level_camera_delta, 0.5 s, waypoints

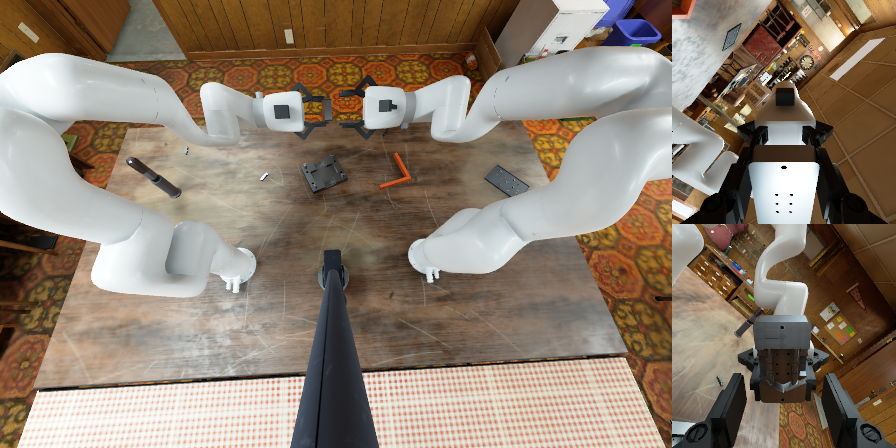R 29 453 508, -100 -2 -7, -3 -71 71, 64. L -45 478 528, 100 1 5, -3 -71 70, 50. Camera 782, 0 93 36, 100 0 0

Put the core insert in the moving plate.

R471502498500495505500 L500499500500500500490
